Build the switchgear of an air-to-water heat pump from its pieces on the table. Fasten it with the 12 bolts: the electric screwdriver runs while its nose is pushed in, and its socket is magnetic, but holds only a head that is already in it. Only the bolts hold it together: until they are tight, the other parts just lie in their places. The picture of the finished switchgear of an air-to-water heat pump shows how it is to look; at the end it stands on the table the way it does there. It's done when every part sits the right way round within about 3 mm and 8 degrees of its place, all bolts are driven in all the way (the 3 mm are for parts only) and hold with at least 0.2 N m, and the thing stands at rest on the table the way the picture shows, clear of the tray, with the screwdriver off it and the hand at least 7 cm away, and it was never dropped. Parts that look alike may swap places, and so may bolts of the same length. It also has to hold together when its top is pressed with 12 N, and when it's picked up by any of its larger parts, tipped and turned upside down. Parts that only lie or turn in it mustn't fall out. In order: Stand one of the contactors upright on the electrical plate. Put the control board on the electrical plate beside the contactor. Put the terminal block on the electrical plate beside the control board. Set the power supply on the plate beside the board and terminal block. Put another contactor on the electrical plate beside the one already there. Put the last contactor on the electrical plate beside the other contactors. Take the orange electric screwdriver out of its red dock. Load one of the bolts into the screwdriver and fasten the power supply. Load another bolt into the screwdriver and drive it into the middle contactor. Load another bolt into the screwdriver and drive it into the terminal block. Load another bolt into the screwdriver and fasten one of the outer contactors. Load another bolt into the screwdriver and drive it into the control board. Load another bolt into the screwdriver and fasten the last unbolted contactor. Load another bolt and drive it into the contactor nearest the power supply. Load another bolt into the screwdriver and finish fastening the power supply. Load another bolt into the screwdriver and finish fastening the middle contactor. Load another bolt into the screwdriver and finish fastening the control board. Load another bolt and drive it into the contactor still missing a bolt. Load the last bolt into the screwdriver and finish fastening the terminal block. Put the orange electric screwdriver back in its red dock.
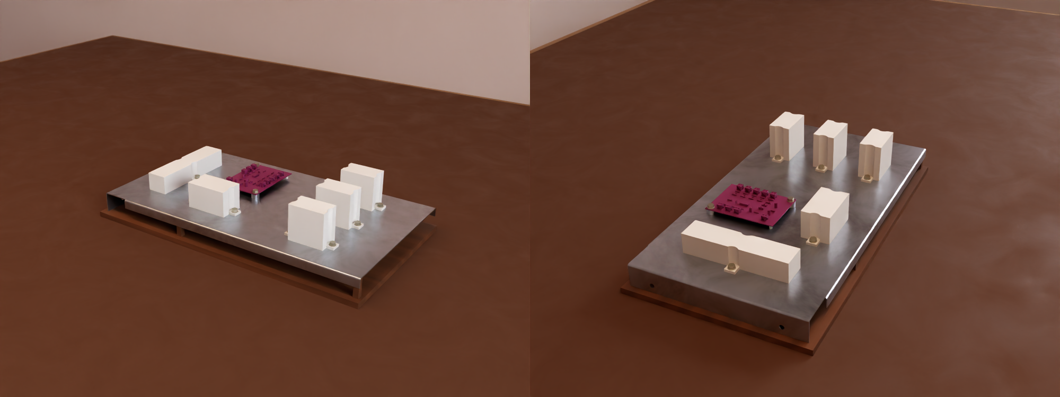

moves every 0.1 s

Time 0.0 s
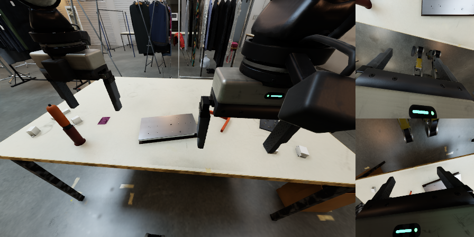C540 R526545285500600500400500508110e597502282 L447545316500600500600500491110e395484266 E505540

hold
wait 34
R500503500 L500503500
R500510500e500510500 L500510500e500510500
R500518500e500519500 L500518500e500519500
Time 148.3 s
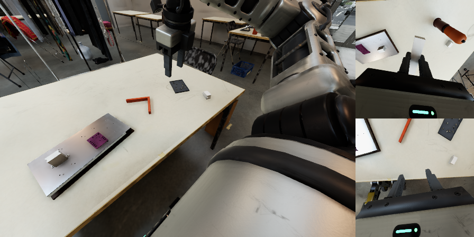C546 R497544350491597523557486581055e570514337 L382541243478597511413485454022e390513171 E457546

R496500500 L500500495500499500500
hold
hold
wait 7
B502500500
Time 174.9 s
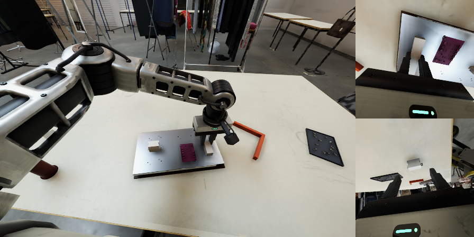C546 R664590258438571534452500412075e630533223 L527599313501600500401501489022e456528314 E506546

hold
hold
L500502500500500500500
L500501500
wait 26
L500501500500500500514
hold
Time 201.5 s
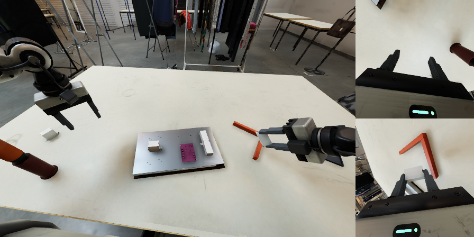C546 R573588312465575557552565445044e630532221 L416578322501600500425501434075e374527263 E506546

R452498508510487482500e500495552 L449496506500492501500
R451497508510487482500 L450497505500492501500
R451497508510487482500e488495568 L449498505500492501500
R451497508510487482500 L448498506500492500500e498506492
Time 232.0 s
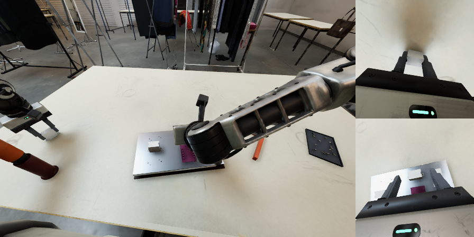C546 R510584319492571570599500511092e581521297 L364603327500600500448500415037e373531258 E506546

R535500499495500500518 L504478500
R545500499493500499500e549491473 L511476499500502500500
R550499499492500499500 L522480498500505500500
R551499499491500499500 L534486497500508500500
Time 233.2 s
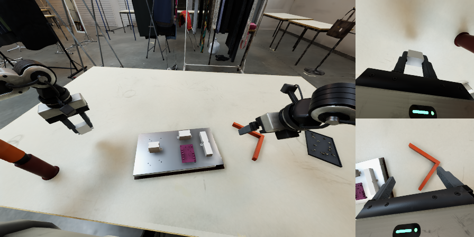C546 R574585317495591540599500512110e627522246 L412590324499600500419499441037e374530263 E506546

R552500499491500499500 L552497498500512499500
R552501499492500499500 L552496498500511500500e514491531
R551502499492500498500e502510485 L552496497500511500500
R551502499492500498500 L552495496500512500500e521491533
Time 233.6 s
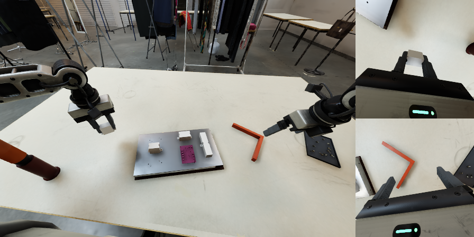C546 R596586317496596529599500511110e629525237 L435589323499600501410500456037e380528277 E506546

R551501499491500498500e500504496 L552495496500512499500
R552498499491500499500 L552493498500512499500
R552498499492500499500 L551496498499512500500
R552501497492500498500 L549497499500512500500
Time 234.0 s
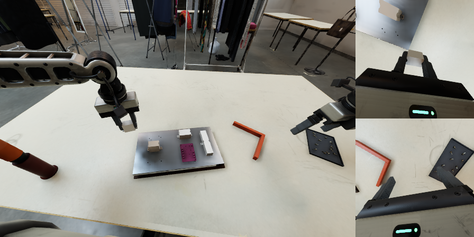C546 R619584316497599516599501511110e629524236 L458585322499600500404499473037e393520292 E506546

R552499498492500498500 L548498498500511499500
R549499498492500498500 L542502498500509499500
R545500498492500498500 L530509498500507500500
R537500499494500499500 L518514498501504500500
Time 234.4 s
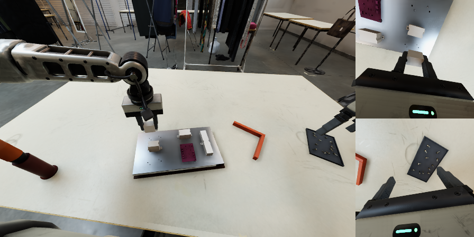C546 R641584315499600504599500512110e628522242 L475586321499600500401499487037e407520303 E506546

R524499500497500499500 L507518498500502499500
R513499500498500499500 L501518498
L499512499
R501500501 L500506500
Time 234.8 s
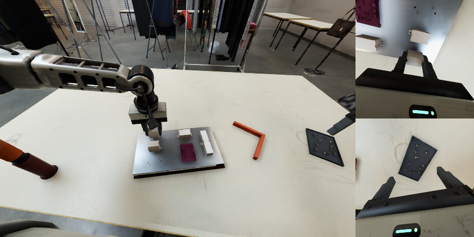C546 R648583315499600500599501512110e627522246 L477593320500600500401500489037e409523304 E506546

hold
hold
hold
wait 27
L500501500
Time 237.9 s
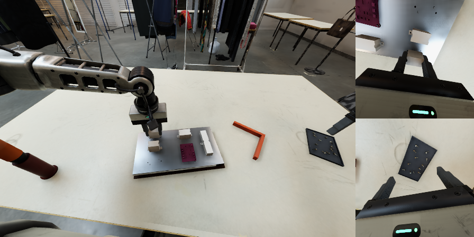C546 R648583315500600500599500512110e627522246 L477593320500600500401500489037e409523304 E506546

L500502499
L499504499
L499506500499500500500
L499506500
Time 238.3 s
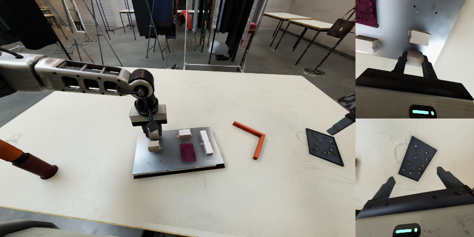C546 R648583315500600500599500512110e627522246 L477595320500600499401500489037e408524304 E506546

L500505500
L500504500
L500504500
hold
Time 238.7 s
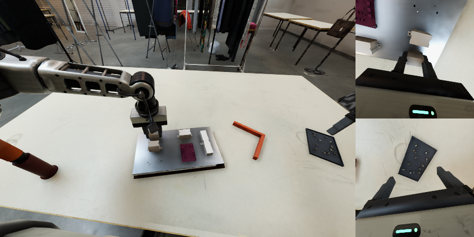C546 R648583315500600500599500512110e627522246 L477597320500600499401500489037e409525305 E506546

L500503500
hold
hold
hold
L500502501
L500501501
hold
L500500500
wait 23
L500500500500500500515
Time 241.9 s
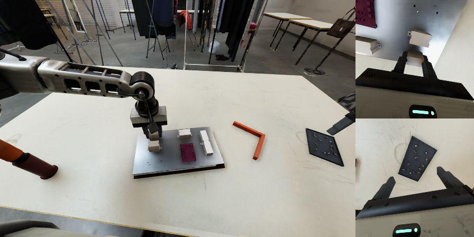C546 R648583315500600500599500512110e627522246 L477597320500600499401500489037e409525305 E506546

L500500500500500500514
hold
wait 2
L500498500
L500495500
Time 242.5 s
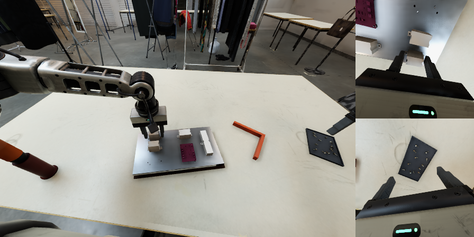C546 R648583315500600500599500512110e627522246 L477596320500600499401500489051e409525305 E506546

L500488500
L500480500
L500474501
L499472500
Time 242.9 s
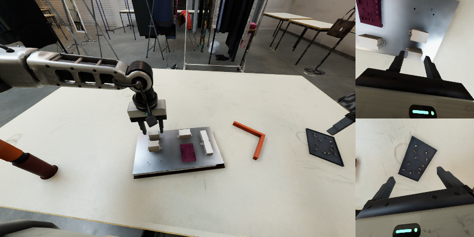C546 R648583315500600500599500512110e627522246 L477589320500600499401500489051e408522304 E506546

L500477500e498487497
L500486500
hold
L500499500
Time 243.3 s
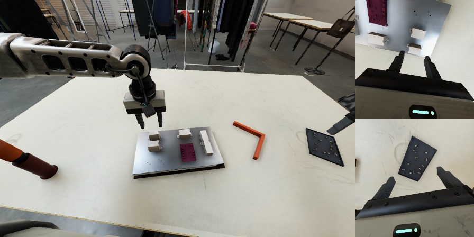C546 R648583315500600500599500512110e627522246 L477582320500600499401500489051e407518303 E506546

hold
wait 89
L497500501500499500524
L490499502500497500500
L479499502500494500500
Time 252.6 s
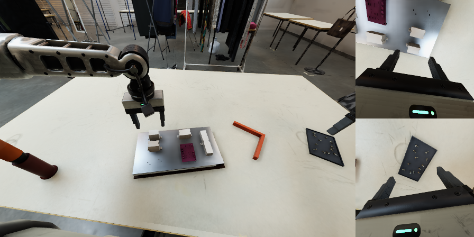C546 R648583315500600500599500512110e627522246 L475581321500600499401500487075e406518302 E506546

L466499504500489500500
L456499506500486500500
L451499507500485500500
L449498508500485500500e469503469
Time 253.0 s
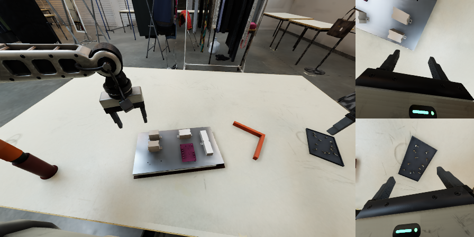C546 R648583315500600500599500512110e627522246 L457581323501600499405500468075e392520292 E506546

L448497508500484501500
L449497507500484501500
L449498507500484501500
L450497506500484500500
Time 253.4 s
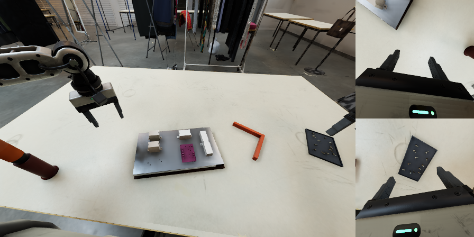C546 R648584315500600500599500512110e627522246 L435581326500600500416500446075e381523278 E506546

L450497505500484500500
L449497505500484501500
L449497506500484501500
L449497504500484501500
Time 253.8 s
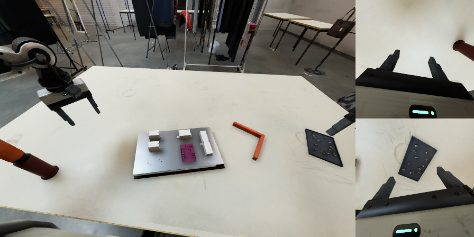C546 R648584315500600500599500512110e627522246 L412579329500600500432500427075e376526267 E506546

L450497500500485501500
L451498496500485501500
L452499491500485500500
L453500488500486500500
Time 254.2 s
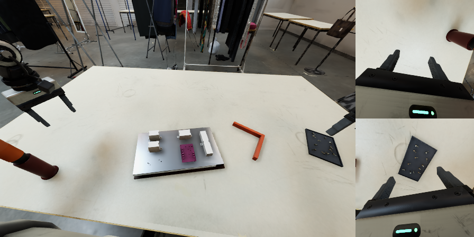C546 R648584315500600500599500512110e627522246 L391578327500600499450500413075e373529257 E506546

L451499487500486501500
L450499486500486501500
L450498486500486501500
L451497486500486501500
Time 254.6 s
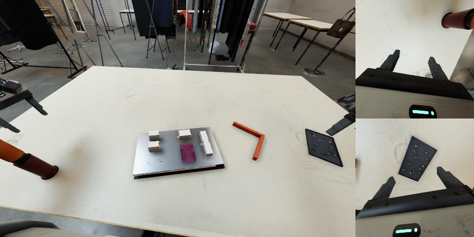C546 R648584315500600500599500512110e627522246 L369578321500600500470500405075e371531250 E506546

L451498485500485500500
L450498485500485500500e500505495
Re500499499 L450498485500486501500
L451497485500486501500e500500502
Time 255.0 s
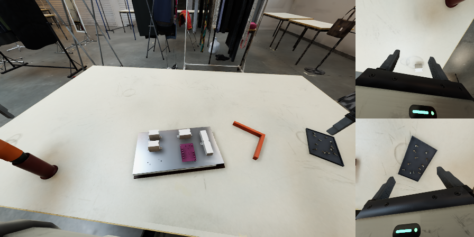C546 R648584315500600500599500512110e627522246 L347577314500600499492499400075e371531247 E506546

Re500498500 L452497485500486501500
L454500485500486501500e501499510
L458502488501487501500
L464508490500490501500
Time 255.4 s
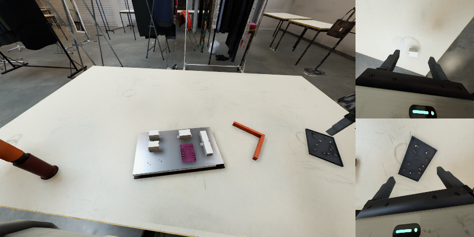C546 R648584315500600500599500512110e627522246 L327576307501600500513500401075e372530252 E506546

L476514495500494501500
L488519497500497501500
L495518499
L499513500
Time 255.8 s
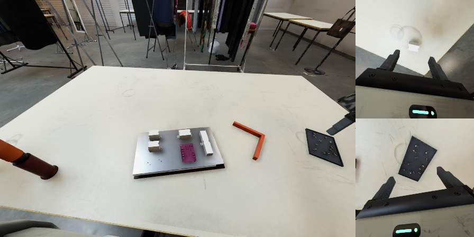C546 R648584315500600500599500512110e627522246 L320583305500600500519500402075e372530256 E506546

L500506501
L500501500500499500500
hold
hold
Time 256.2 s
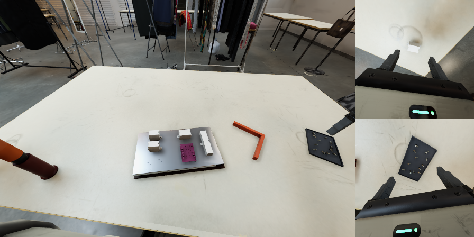C546 R648584315500600500599500512110e627522246 L320585305500600500519500402075e372530256 E506546

hold
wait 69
L500500500500500500481
L500503501
L500507501
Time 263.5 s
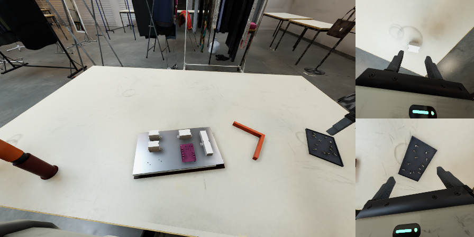C546 R648584315500600500599500512110e627522246 L320585306500600500520500402056e372530256 E506546

L499513501500500501500
L499518501
L500521501
L500522501
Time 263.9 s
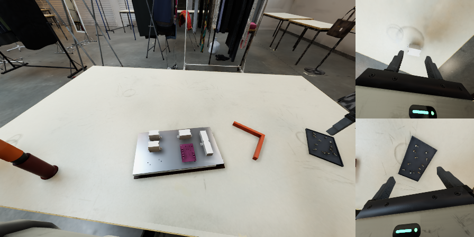C546 R648584315500600500599500512110e627522246 L320593306499600500519500402056e373531257 E506546

L499521501
L499519501
L500516501
L500513500
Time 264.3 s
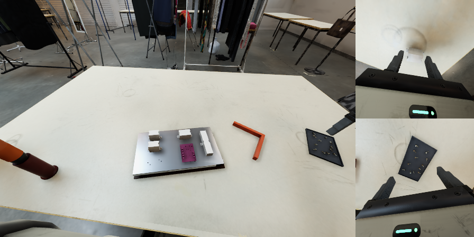C546 R648584315500600500599500512110e627522246 L320601306499600499519500402056e373533259 E506546

L499509500
L500505500
L500502500
hold
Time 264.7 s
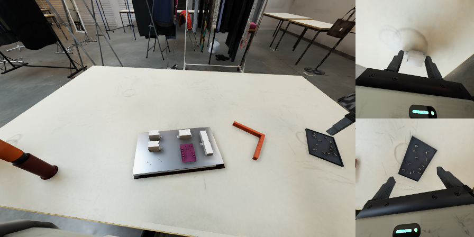C546 R648584315500600500599500512110e627522246 L320604306499600500519500402056e374534260 E506546

hold
L500500500500500500460
L500500500500500500460
L500500500500500500460
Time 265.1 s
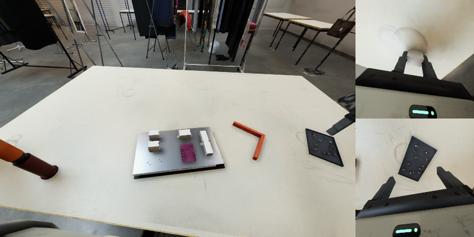C546 R648584315500600500599500512110e627522246 L320604306499600500519500402037e374534261 E506546

L500500500500500500490
L500500500500500500490
L500500500500500500490
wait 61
L500498500
L500494500
L500487500
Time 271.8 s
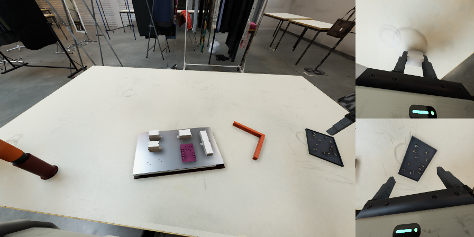C546 R648584315500600500599500512110e627522246 L320603306499600500519500402037e373533260 E506546

L502478501
L507473505500502500500
L515475511500505500500
L524479518500508500500
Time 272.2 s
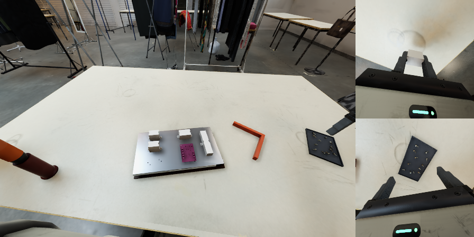C546 R648584315500600500599500512110e627522246 L323593309499600500516500401037e372531256 E506546

L532482524500511500500
L538484529500512500500
L542485531500513500500
L543485530500513500500
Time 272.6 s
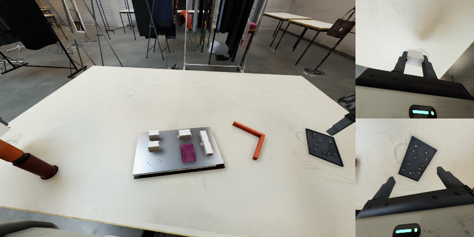C546 R648584315500600500599500512110e627522246 L339585321498600500498500400037e372530256 E506546

L541484530500513499500
L540485529500513499500
L541485527499513500500
L542485523500512500500
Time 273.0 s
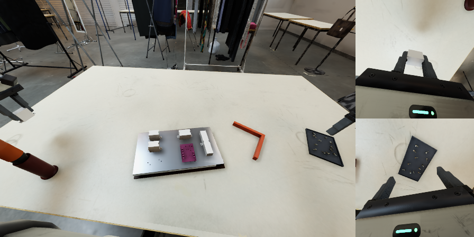C546 R648584315500600500599500512110e627522246 L357578333498600500479499402037e374529263 E506546

L543485515500512499500e503494509
L544486505500512499500
L546488496500511500500
L548489490500510500500
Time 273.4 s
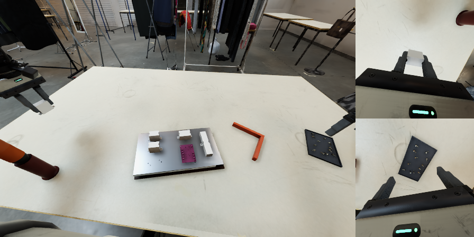C546 R648585315500600500599500512110e627522246 L376573336498600501462500408037e375528264 E506546

L548488488499510499500
L549486488499510499500
L550486490500510499500
L551486491500511500500
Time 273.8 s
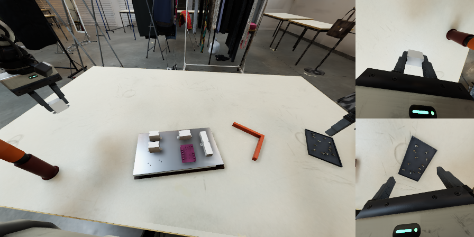C546 R648585315500600500599500512110e627522246 L398568331498600501448500415037e375528264 E506546

L551487491499511500500e506492513
L550488490499510499500
L549488490500510499500
L549489490500510499500
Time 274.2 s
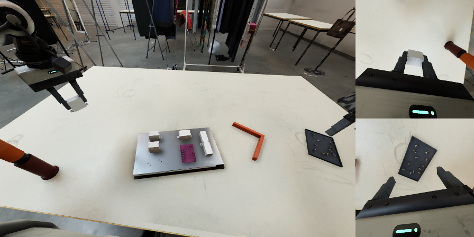C546 R648585315500600500599500512110e627522246 L420562327498600501435500424037e378525271 E506546

L549488489499511499500e513489522
L547490487499511500500
L545496485500512500500
L542506482500513499500
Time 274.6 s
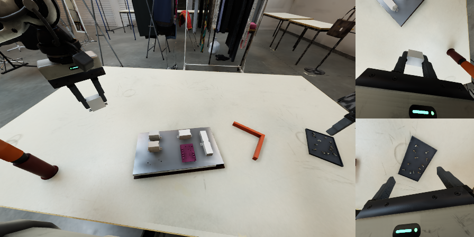C546 R648584315500600500599500512110e627522246 L441558321498600501423499436037e384520281 E506546

L539516479500514499500
L537522476499515499500
L536524475499516499500e515500517
L536525475500516500500
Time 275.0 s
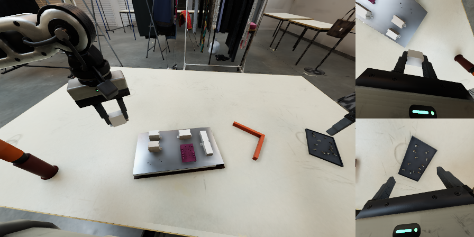C546 R648584315500600500599500512110e627522246 L457566311499600501410500456037e390520289 E506546

L535526476500516500500
L535527476499516499500
L535527476499515499500
L532525478500513499500
